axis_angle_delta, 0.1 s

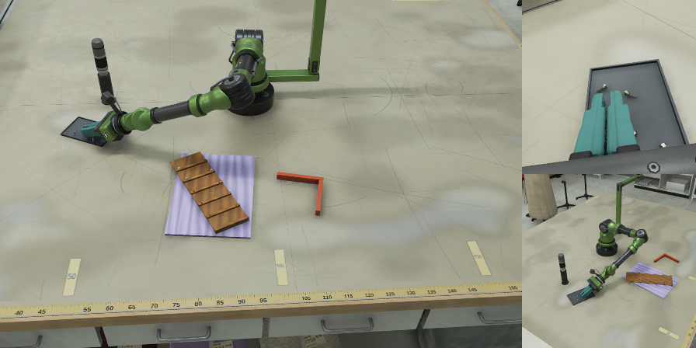R 164 -503 21, -32 -84 -43, -93 36 0, 6. Camera 1506 -97 1079, -73 7 -68, 8 100 2

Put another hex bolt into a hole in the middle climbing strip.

position: -0.1 0.1 -0.1; rotation: 0.92 -0.29 0.27 0.4; gripper: 0.4
